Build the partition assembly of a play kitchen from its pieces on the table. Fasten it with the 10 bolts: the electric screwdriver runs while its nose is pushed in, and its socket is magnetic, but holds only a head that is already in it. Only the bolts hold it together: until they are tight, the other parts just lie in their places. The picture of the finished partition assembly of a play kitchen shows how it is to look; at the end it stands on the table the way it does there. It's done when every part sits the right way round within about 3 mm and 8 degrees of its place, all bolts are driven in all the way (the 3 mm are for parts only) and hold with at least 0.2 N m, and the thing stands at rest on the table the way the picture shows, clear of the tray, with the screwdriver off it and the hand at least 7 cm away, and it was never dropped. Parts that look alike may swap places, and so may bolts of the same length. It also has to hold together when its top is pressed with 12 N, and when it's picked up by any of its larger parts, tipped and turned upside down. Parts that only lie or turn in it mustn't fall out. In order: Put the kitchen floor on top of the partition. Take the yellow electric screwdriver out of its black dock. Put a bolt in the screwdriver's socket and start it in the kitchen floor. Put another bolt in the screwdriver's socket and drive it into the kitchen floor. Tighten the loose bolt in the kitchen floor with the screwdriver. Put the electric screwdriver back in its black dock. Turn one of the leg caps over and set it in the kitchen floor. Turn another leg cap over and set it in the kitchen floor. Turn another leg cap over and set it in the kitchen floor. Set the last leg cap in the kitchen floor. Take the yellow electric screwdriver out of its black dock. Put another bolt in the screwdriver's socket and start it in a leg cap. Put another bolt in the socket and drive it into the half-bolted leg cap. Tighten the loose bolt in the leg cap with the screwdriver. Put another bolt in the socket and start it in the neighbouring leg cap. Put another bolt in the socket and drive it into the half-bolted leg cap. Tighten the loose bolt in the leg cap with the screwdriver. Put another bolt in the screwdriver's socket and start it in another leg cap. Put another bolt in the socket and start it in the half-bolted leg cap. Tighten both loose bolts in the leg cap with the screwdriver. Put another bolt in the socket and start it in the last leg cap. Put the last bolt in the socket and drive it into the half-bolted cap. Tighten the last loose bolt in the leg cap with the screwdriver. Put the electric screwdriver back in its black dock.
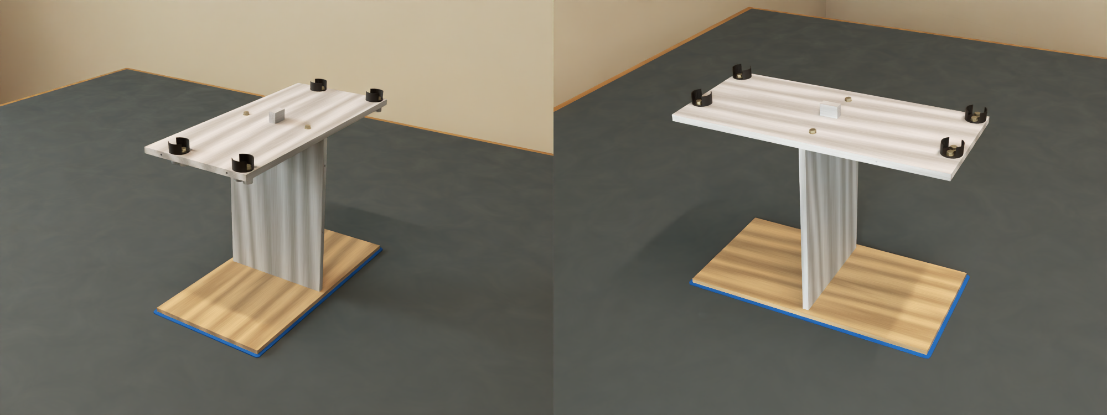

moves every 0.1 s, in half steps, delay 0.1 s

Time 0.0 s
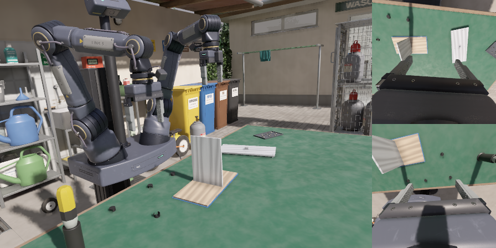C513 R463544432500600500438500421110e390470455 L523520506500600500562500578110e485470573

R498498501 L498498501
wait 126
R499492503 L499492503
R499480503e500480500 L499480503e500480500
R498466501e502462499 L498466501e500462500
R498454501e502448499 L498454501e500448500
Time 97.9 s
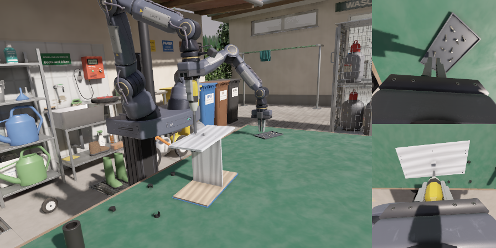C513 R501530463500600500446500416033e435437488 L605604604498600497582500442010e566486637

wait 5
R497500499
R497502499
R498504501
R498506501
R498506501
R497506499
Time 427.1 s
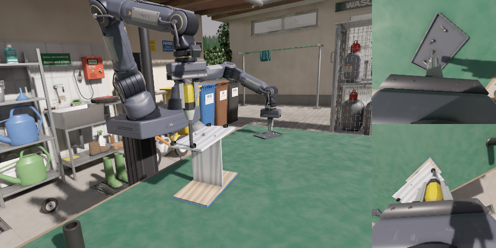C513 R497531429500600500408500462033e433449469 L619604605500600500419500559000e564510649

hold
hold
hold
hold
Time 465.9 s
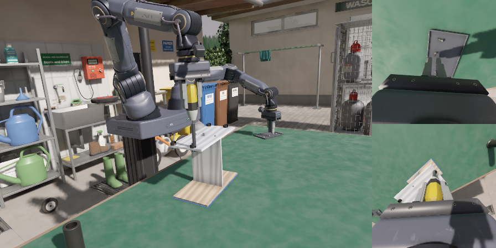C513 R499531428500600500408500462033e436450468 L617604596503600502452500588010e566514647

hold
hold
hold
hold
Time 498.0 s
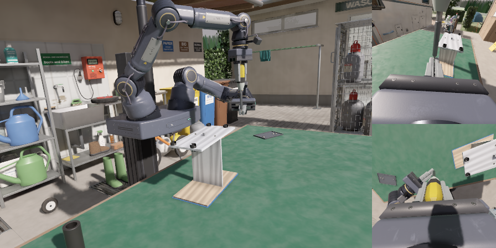C513 R555520512500600500434500425033e481454487 L555555512470520407405501530001e559548644

R496500500500420500500
R497500499502460499500
R497500497502508499500
R496498500500504500500
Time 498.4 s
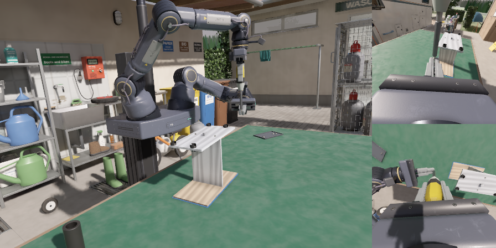C513 R555520512500600500469500405033e481456485 L555555512470520407405501531001e559548644

R496498500500464500500
R496500502500432500500
R497500499500424500500
R498498501500430500500e509518485
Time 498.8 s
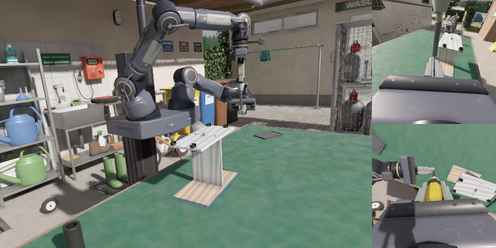C513 R555521512500600500497500400033e482457483 L555554512470519407405501531002e559548644

R496496502500438500500
R496496502500474500500
R496496500502514499500
R496496502502534499500
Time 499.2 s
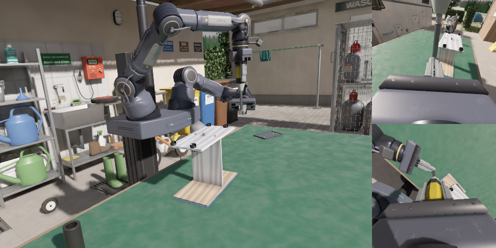C513 R555521512500600500528500404033e482459482 L555554512470519407405501531002e559548644

R496496502500534500500
R496496502500522500500
hold
hold
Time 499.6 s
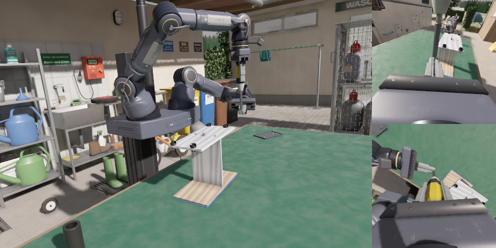C513 R555521513500600500508500400033e482458483 L555554513470519407405501531001e559549644

hold
hold
hold
hold
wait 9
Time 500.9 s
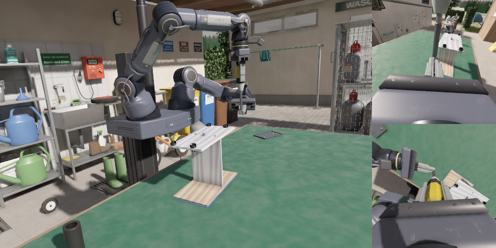C513 R555520513500600500508500400033e482458483 L555554513470519407405501531001e559548644

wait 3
L497500499500500500514
L497500499500500500509
hold
hold
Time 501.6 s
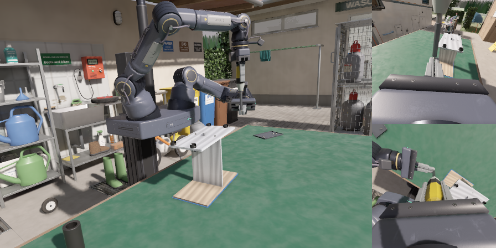C513 R555520513500600500508500400033e482458483 L555555512470519406405501531015e559549644

R497494499 L497500503
R497484499 L502502514
R495472498 L508506529503498501500
R486462493 L518514549511496511500
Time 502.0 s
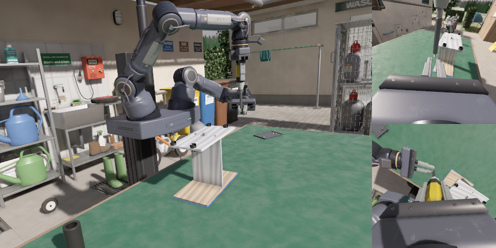C513 R555518512500600500508500400033e482457483 L556555515471520406405500530010e557549646

R472460485500502500500 L525520561521494524500
R447464472 L533524564532488541500
R428472460500502500500e432474470 L532526558543482552500
R414482453500502500500 L531526550547476557500
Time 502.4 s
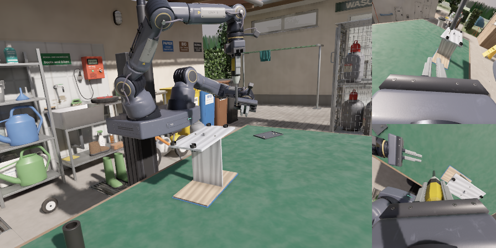C513 R546511507500600500507500400033e472452480 L563561528471531410407469519010e555538655

R406494450 L530526548547472557500
R407504451500502500500 L528524549546470555500
R413512455 L527520550545468553500
R420522457498504501500 L528520549547462552500e507410495
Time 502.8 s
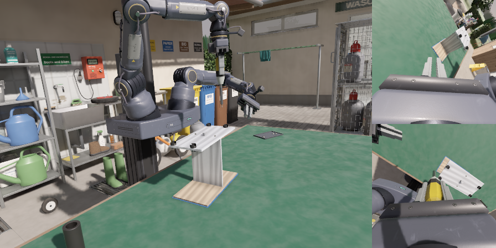C513 R527512497500600500505500400033e452446476 L569566539474550417427434484010e557518658

R434532464e439490494 L530522546546458550500
R458538476 L529522544546456548500e506434487
R480538489 L531522546545454547500
R492536497501500502500 L531528546542450545500e504450483
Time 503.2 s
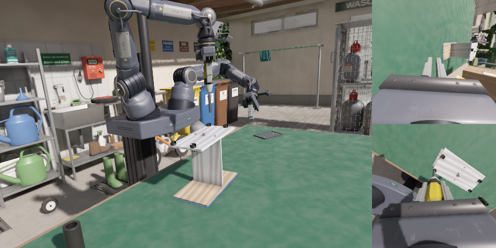C513 R518520492500600500504500400033e443445475 L576571548477566429465426442010e558503656

R496522500 L531522546543448541500
R494510500 L528524547541446537500
L528522547540444535500e505436465
L530522546539440532500e505456470
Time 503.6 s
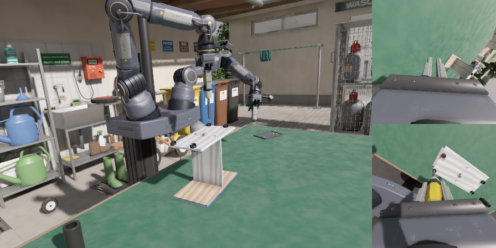C513 R517524492499600500504500400033e444446474 L583577558481580442513444418010e559489650

L531524546540438529490
R498498501 L531526546539436527500
L531526546538436524500
L533526545536432520500
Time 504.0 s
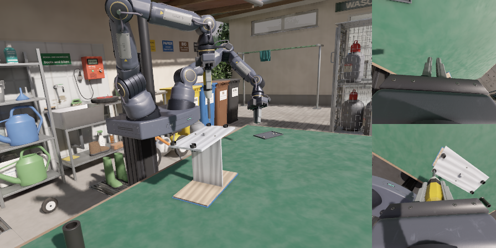C513 R518524492499600500504500400033e444446474 L589582568487590459559474424000e561480641

L533526545535430518500
L531524544534430514500
L531526544532428511500
L530526542533428506500
